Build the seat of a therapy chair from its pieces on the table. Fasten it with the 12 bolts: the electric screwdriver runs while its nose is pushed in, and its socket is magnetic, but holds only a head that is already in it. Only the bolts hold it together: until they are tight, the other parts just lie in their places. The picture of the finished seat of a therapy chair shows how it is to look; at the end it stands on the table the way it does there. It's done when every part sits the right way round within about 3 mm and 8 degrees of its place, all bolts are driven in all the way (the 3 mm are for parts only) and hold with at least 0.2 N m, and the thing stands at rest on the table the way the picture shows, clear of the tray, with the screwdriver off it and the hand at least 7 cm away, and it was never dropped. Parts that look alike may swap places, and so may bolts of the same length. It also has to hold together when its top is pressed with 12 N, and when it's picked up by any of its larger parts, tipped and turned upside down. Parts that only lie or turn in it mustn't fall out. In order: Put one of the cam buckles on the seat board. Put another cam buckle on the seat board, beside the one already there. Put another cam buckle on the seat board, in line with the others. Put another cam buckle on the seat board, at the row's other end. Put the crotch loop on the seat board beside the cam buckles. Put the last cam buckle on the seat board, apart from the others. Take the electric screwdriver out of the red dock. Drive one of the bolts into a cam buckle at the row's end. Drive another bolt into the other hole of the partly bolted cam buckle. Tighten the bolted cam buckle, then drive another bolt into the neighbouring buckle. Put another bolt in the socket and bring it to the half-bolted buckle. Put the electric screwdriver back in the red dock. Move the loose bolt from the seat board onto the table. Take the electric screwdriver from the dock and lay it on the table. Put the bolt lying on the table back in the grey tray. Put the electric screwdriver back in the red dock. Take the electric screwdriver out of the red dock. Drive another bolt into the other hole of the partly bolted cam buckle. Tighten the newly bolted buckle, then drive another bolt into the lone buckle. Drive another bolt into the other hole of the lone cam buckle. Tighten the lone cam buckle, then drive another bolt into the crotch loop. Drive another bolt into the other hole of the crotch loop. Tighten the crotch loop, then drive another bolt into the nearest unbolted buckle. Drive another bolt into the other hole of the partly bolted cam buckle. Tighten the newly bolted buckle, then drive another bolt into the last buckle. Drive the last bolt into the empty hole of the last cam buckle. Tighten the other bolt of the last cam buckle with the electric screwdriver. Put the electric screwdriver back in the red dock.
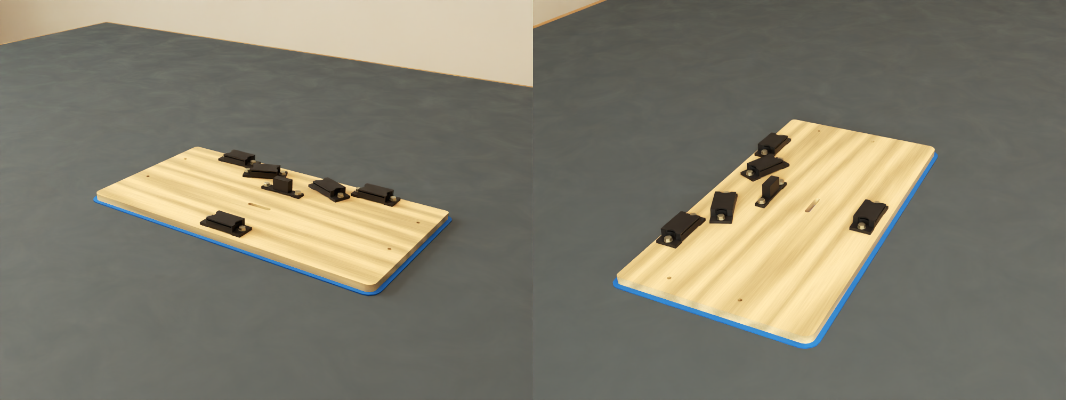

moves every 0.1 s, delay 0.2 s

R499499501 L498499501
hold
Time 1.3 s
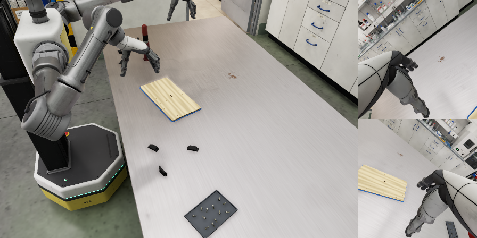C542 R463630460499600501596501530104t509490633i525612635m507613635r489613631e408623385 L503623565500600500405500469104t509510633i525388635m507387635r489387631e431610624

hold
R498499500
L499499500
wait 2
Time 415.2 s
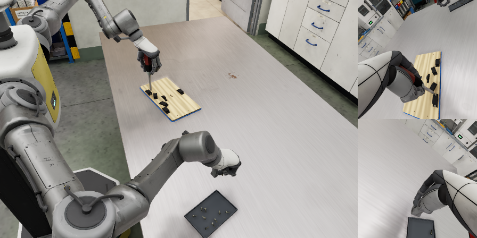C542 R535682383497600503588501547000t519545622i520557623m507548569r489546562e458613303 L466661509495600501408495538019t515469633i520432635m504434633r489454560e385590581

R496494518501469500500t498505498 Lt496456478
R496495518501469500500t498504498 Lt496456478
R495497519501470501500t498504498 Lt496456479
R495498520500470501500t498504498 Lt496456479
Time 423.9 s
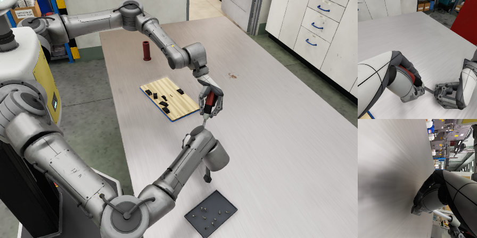C542 R521696424534567565412500547000t519547622i520556624m507548569r489546562e468644320 L529666445473578443404472506019t515469634i520433635m504434633r489454560e449605533

Rm500499503r500499503 L503480513t496456479
Rt500502499m499500503r500499503 L502488507t496456479
Rm499500503 L500494503t496456479
Rr500500502 Lt496456479
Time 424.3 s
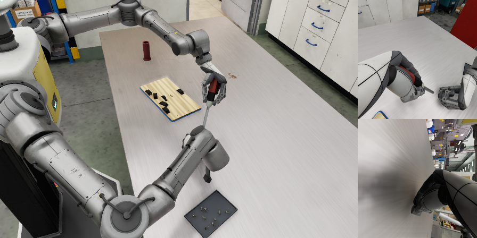C542 R521696424534567565412500547000t519547622i519556624m507547572r489545564e468644320 L531657451474578443404472506019t515468634i520433635m504434633r489454560e448602534

Rt500503499m500500502r500500501 Lt496456479
R499499501 Lt496456479
Lt496456479
Lt496456479
Lt496456479
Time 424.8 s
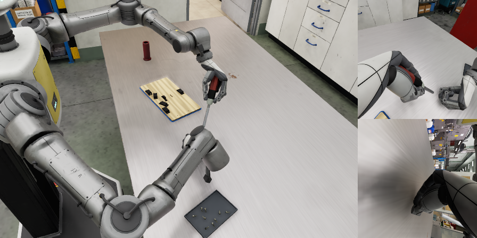C542 R521696425534567565412500547000t519547622i519556624m507547575r489544567e468644320 L531657451473578443404472507019t515468634i520433635m504434633r489454560e448602534

Lt496456479
Lt496456479
Rr500500501 Lt496456479
Lt496456479
Lt496456479
Lt496456479
Lt496456479
Lt496456479
Lt496456479
Lt496456479
Lt496456479
Lt496456479
Lt496456479
Lt496456479
Lt496456479
Lt496456479
Lt496456479
Lt496456479
Lt496456479
Lt496456479
Lt496456479
Lt496456479
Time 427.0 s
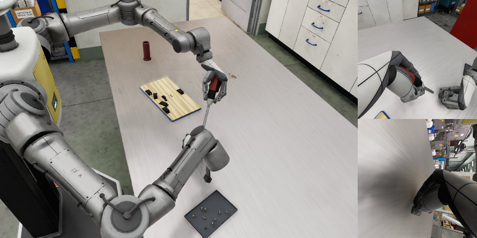C542 R521696425534567565412500547000t519547622i519556624m507547575r489544567e468644320 L531657451473578443404472507019t515468634i520433635m504434633r489454560e448602534

Lt496456479
Lt496456479
Lt496456479
Lt496456479
Lt496456479
Lt496456479
Lt496456479
Lt496456479
Lt496456479
Lt496456479
Lt496456479
Lt496456479
Lt496456479
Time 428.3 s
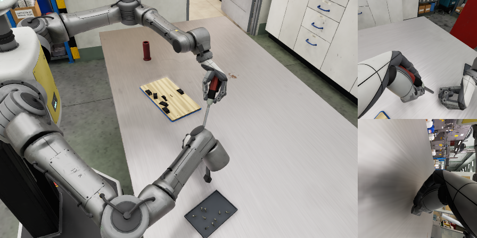C542 R521696425534567565412500547000t519547622i519556624m507547575r489544567e468644320 L531657451473578443404472507019t515468634i520433635m504434633r489454560e448602534

Lt496456479
Lt496456479
Lt496456479
Lt496456479
R499497500 L494497504501501500500t496456479
R499493499500501501500 L488495509503502499500t496456479
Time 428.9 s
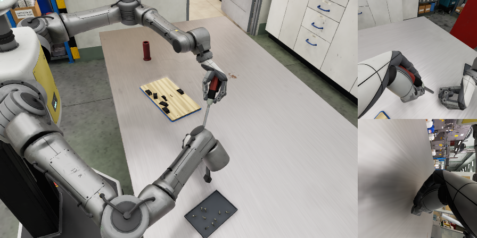C542 R521696425534567565412500547000t519547622i519556624m507547575r489544567e468644320 L531657451473578443404472507019t515468634i520433635m504434633r489454560e448602534

R499488497498506503500t500501499i500498499m500500501 L479489517506504497500t496456479
R500485493495512506500t499497499i500502499m500500502r500499502 L468484525508507496500t496456479e482480525
R502484489493518509500t499493500i500505500m500499504r500499503 L461482530510508495500t496456479
R503484486491522511500t499493500i499506500r500499504 L458485531511509494500t496456479
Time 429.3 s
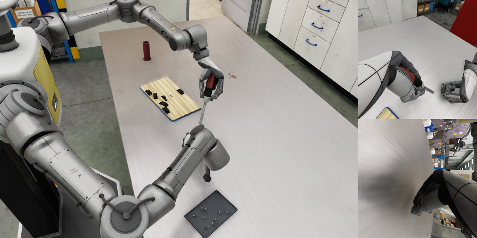C542 R522693423536570562415498552000t519546622i519556624m507547575r489544568e468640318 L525655457473582450404474509019t515468634i520433635m504434633r489454560e442596542

R503486484490524512500m500500502r500500502 L458489532512509494500t496456479
R503487484490524513500m500501502 L459491534512509494500t496456479e469483527
R503488484491524513500e501473494 L459495535511509494500t496456479
R503488484491524512500 L459498536511509493500t496456479
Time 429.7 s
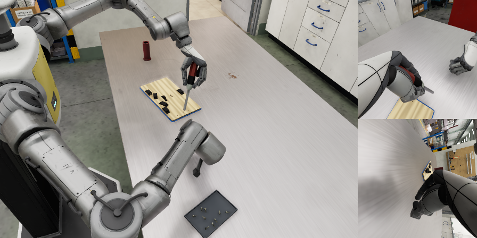C542 R523688416539584538438494578000t518539622i519562624m507546579r489543571e467628312 L507650471477592467403482517019t515469634i520433635m504434633r489454560e429587556

R503488484490524512500 L458501535511509493500t496456479
R503490483490524512500 L456505533511509493500t496456479
R503491482491524512500 L457507532510509493500t496456479
R503492482491525511500 L458509530509509493500t496456479e459501522
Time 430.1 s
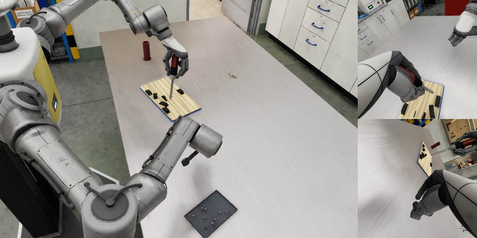C542 R525684407531594512470498595000t518539622i519563624m507547580r489543571e466618310 L490650487485598486404489527019t515469634i520433635m504434633r489454560e412585568

R503493482491525511500 L465513525507507495500t496456479
R504493480491525511500 L475517518505504497500t496456479
R504494479491526510500 L486517510503502498500t496456479
R503495479491526509500 L494513504t496456479
